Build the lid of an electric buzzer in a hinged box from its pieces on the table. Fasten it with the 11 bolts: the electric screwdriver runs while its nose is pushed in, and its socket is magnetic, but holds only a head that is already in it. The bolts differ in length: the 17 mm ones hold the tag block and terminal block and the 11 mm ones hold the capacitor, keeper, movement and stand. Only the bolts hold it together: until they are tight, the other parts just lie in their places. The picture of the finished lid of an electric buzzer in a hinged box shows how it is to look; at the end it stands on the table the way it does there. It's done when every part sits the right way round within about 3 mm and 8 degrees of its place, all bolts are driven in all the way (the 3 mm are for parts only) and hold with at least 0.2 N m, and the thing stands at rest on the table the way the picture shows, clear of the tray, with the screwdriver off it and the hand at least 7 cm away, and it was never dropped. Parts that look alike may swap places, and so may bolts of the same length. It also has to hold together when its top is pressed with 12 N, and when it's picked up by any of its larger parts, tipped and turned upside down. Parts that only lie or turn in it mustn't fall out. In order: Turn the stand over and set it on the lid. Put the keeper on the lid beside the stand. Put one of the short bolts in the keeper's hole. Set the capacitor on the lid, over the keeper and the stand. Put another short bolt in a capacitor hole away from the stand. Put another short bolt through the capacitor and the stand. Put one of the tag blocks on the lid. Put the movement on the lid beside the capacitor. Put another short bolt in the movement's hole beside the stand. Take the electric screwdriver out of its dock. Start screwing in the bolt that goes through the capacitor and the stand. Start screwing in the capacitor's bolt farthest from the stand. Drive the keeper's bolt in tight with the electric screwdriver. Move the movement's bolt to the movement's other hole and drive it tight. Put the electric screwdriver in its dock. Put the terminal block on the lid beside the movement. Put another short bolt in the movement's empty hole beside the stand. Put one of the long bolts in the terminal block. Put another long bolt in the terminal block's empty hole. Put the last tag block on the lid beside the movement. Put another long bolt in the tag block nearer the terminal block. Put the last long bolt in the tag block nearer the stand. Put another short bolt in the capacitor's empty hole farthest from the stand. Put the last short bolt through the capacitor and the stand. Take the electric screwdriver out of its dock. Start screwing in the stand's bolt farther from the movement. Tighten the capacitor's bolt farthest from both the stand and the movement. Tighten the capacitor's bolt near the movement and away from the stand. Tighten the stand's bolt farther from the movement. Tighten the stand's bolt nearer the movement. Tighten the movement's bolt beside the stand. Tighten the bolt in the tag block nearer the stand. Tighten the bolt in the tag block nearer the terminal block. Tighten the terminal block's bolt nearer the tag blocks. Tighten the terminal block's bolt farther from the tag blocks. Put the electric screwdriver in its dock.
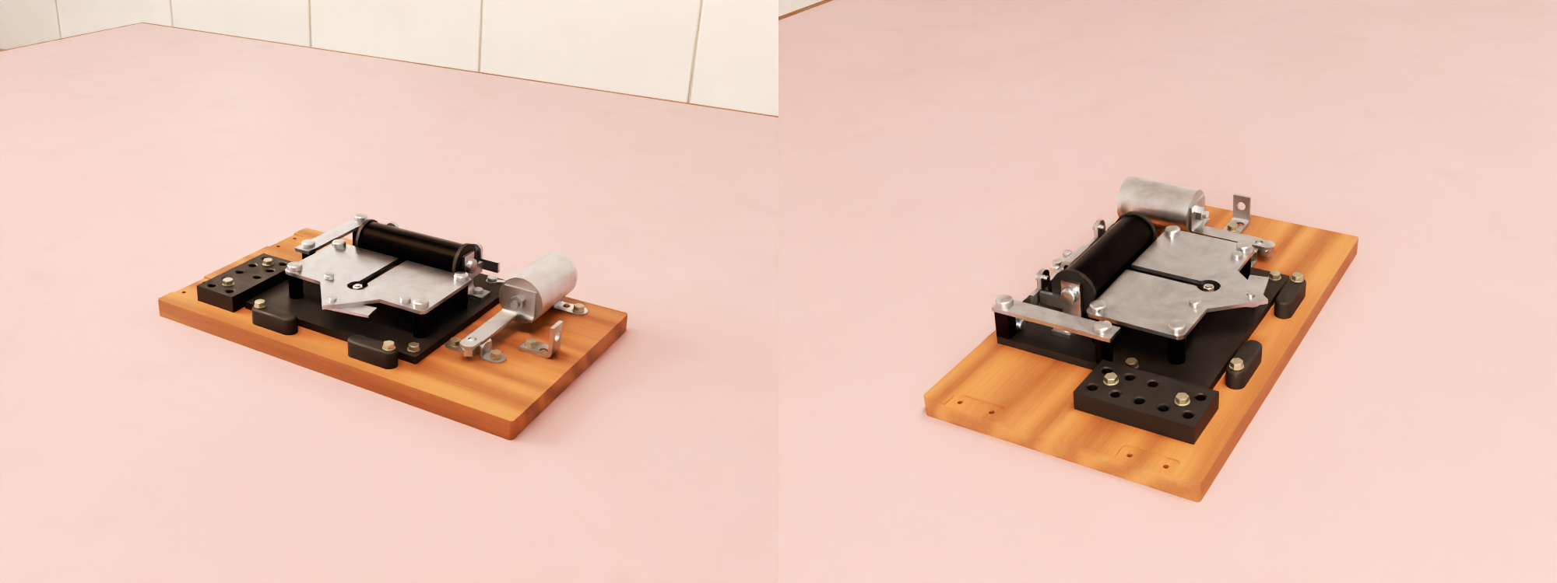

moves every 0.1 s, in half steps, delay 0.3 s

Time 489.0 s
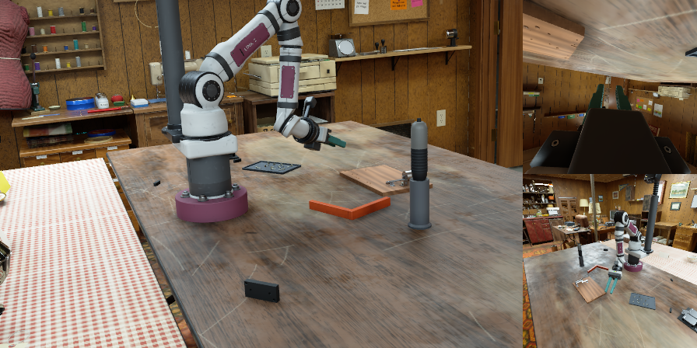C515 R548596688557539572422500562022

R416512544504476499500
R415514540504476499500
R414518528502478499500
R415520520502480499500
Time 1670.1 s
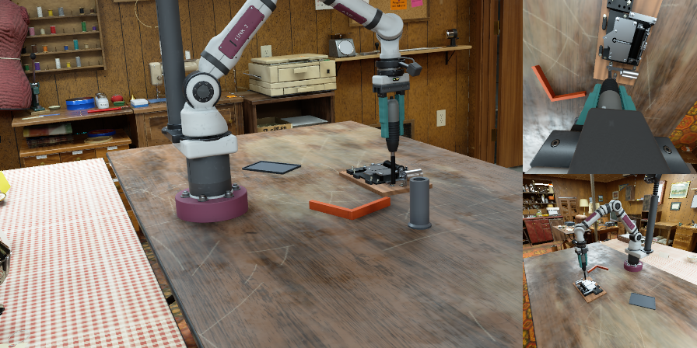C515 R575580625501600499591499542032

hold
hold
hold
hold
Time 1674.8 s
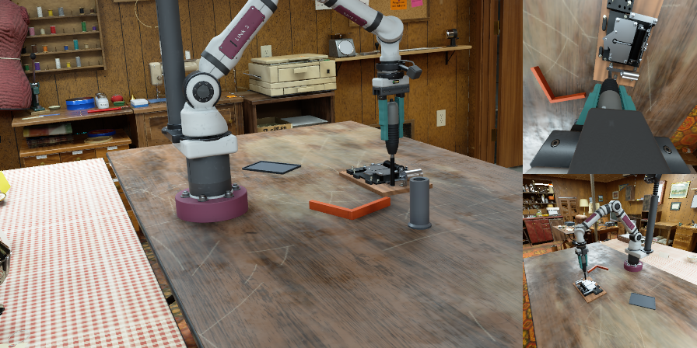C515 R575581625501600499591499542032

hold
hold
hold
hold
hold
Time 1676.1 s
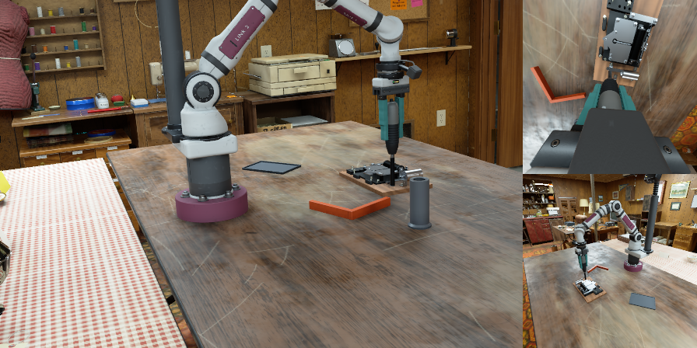C515 R575581625501600499591499542032

hold
hold
hold
hold
hold
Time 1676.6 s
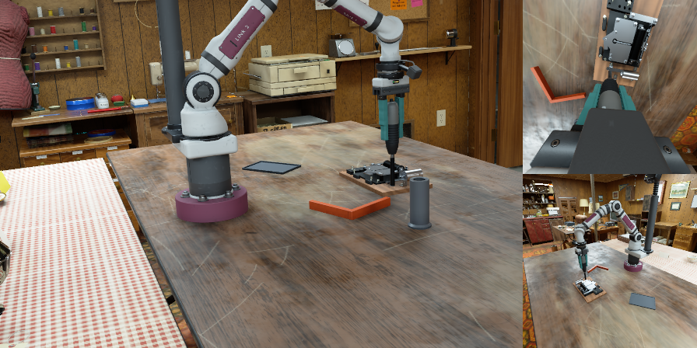C515 R575581625501600499591499542032

hold
hold
hold
hold
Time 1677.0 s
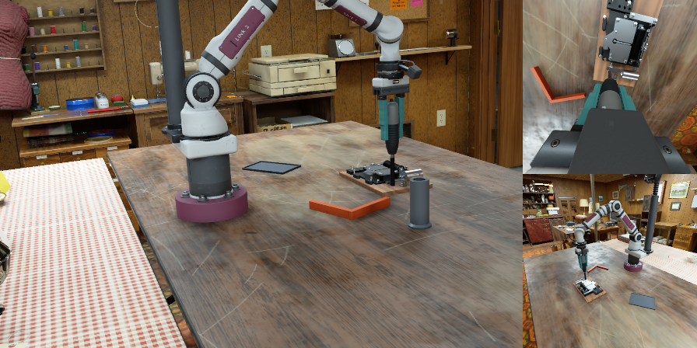C515 R575581625501600499591499542032

hold
hold
hold
hold
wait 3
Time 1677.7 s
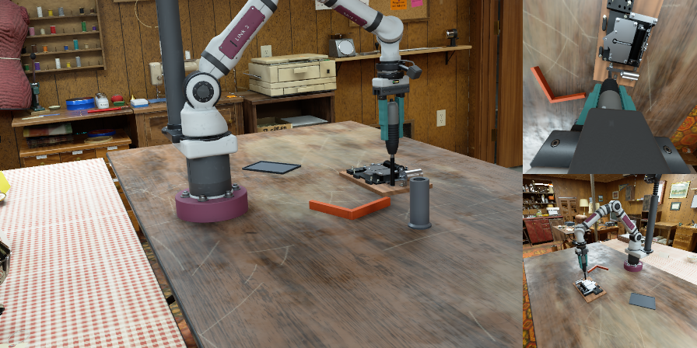C515 R575581625501600499591499542032

hold
hold
hold
hold
hold
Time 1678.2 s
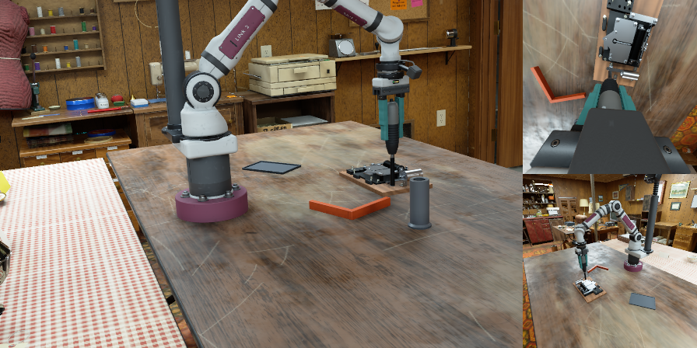C515 R575581625501600499591499542032

hold
hold
hold
hold
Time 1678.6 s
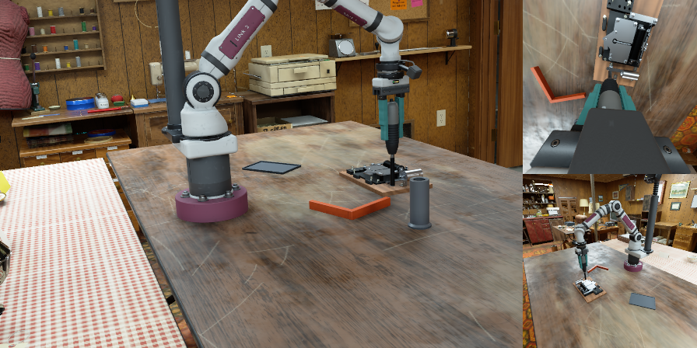C515 R575581625501600499591499542032

hold
hold
hold
hold
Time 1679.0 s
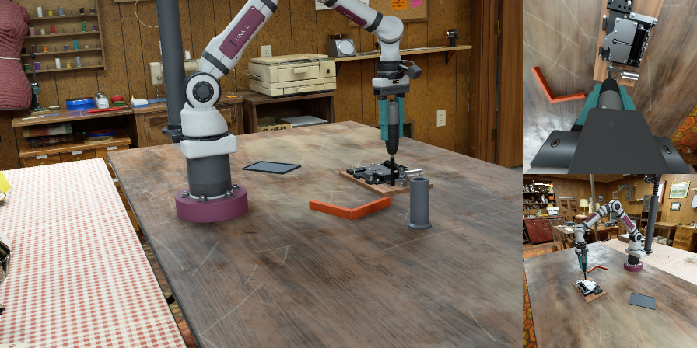C515 R575581625501600499591499542032

hold
hold
hold
hold
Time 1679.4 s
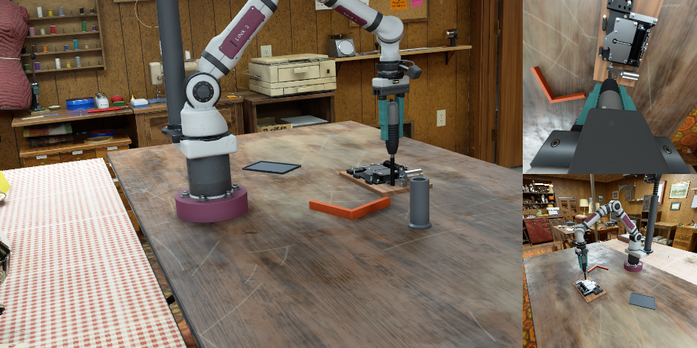C515 R575581625501600499591499542032

hold
hold
hold
hold
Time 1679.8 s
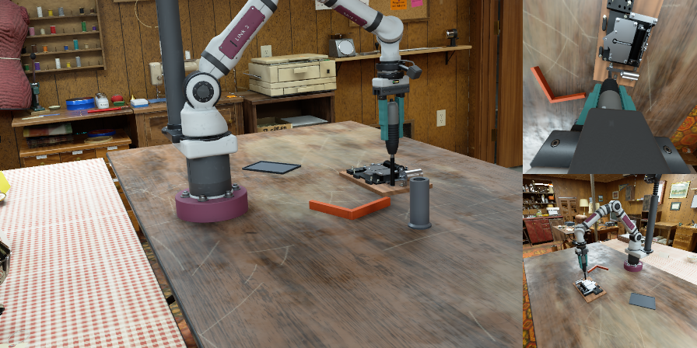C515 R575581625501600499591499542032

hold
hold
hold
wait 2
R500502500
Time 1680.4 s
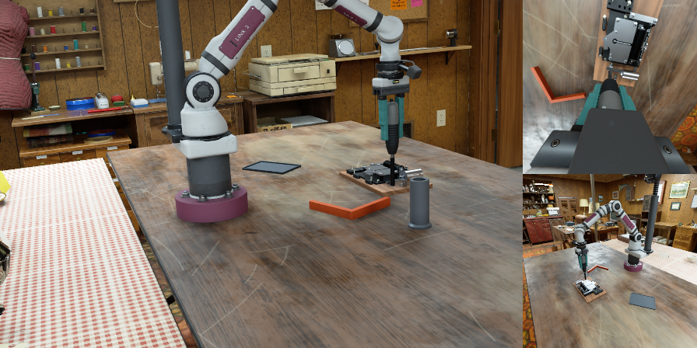C515 R575581625501600499591499542032

R502496499
R502496499500498500500
R502496499500494500500
R500496500499494498500
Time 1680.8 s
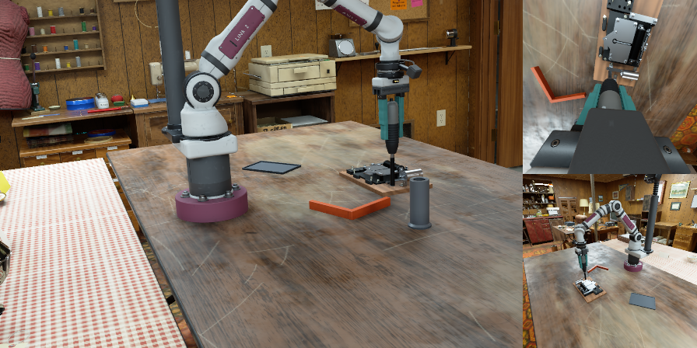C515 R575580625501600499591499542032

hold
R502494499
hold
R502490499
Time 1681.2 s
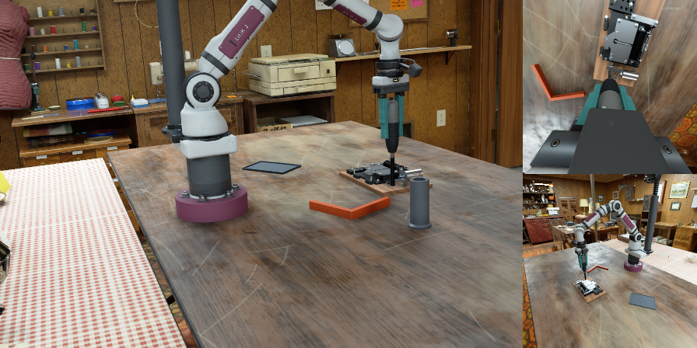C515 R575580625501600499590499544032

R502488499
R496488505
R492486516500502500500
R489490525500504500500
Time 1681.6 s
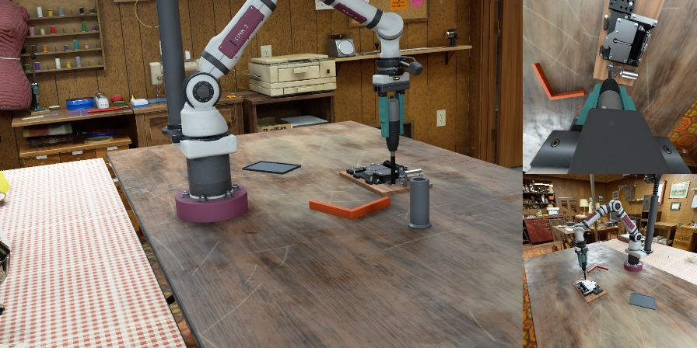C515 R575579625501600499590499544032

R490498530501504502500
R492502523501504502500
R495502511
R500502503
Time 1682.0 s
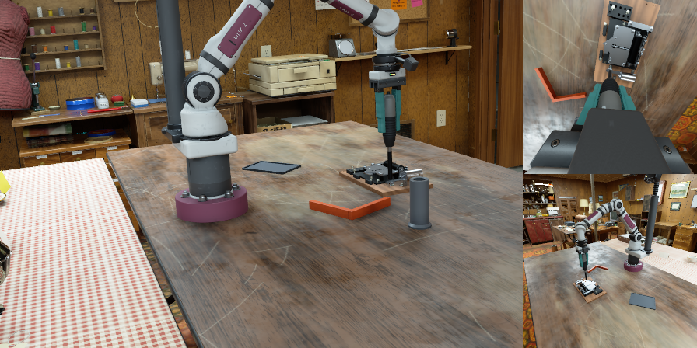C515 R574577629502600499590499543032

R500504500
R500506500
R500506500
R500506500
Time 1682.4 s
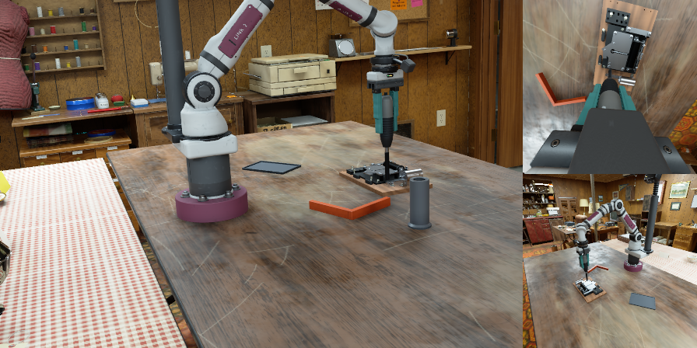C515 R573578631501600499591499542032

R500506500
R500506500
R498506501
R500506500
